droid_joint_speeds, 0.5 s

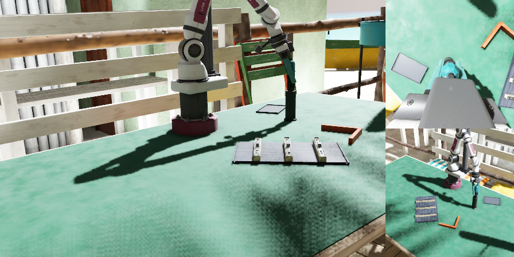R joints -68 12 126 -23 26 26, 167 342 157, 22 26 -94, 76 -65 0, 27. Camera 1165 -850 396, -78 56 -26, 60 80 -5

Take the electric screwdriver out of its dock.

[-0.01, -0.23, -0.12, 0.04, 0.38, -0.26, 0.99]
